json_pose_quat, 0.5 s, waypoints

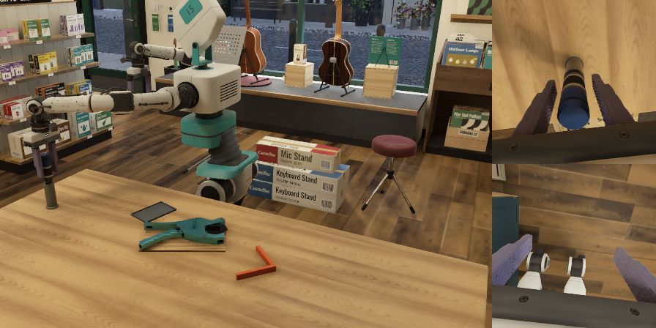R 486 -64 254, 0 0 -100, -1 -100 0, 128. L 354 690 154, 1 -1 -100, 1 100 -1, 56. Base. Camera -1052 1871 868, 40 -84 -37, -90 -44 1
{"right": {"position": [0.486, -0.064, 0.254], "rotation": [0.001, -1.000, 0.003, 0.000], "gripper": 0.128}, "left": {"position": [0.354, 0.690, 0.154], "rotation": [0.003, 0.007, 1.000, -0.004], "gripper": 0.056}, "base": [0.000, 0.000, 0.000]}

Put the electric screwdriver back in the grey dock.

{"right": {"position": [0.486, -0.064, 0.253]}, "left": {"position": [0.355, 0.691, 0.206]}}
